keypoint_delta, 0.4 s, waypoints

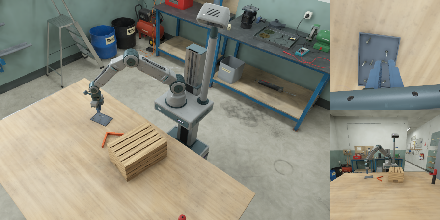R -477 1279 1358, -3 100 3, 28 -2 96, 13. Base. Camera 1351, 1 68 73, 100 -2 0

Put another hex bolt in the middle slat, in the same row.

R483541514505500495504502495 B500500500
